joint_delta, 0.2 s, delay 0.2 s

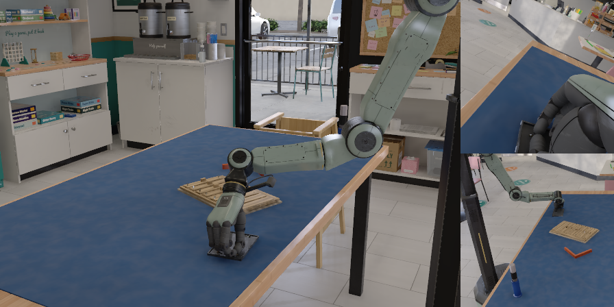R joints 9 16 67 46 -74 -65, 599 84 2, -10 24 -96, 64 76 12, 0, tips 22 46 129, 25 66 131, 8 52 89, -13 48 80. Torso joints 705. Base. Camera 757 1294 637, -12 -95 -28, -99 12 -1

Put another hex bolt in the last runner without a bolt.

R499500505499497504500t500500499i500499499m500500495r500501496
